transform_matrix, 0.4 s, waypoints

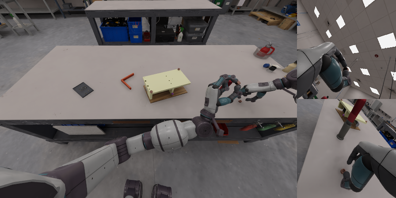R 720 -594 28, 0 1 -100, 32 95 1, 15, tips 24 33 133, 26 83 135, 9 54 93. L 573 -326 298, 43 -78 45, -52 -63 -58, 4, tips 24 -41 133, 27 -74 135, 9 -56 79. Base. Head 8 54. Camera 215 10 599, 58 8 -81, 14 -99 0
right matrix: -0.948 0.318 0.002 0.720 0.318 0.948 0.009 -0.594 0.001 0.009 -1.000 0.028; gripper: 0.015; thumb: 0.024 0.033 0.133; index: 0.026 0.083 0.135; middle: 0.009 0.054 0.093
left matrix: -0.734 -0.521 0.435 0.573 -0.018 -0.626 -0.780 -0.326 0.679 -0.580 0.450 0.298; gripper: 0.004; thumb: 0.024 -0.041 0.133; index: 0.027 -0.074 0.135; middle: 0.009 -0.056 0.079
base: 0.000 0.000 0.000
head: 0.140 0.942

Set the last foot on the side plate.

right matrix: -0.948 0.318 0.002 0.719 0.318 0.948 0.009 -0.594 0.001 0.009 -1.000 -0.002; thumb: 0.024 0.033 0.134
left gripper: 0.000; thumb: 0.025 -0.045 0.132; index: 0.027 -0.069 0.133
head: 0.138 0.942
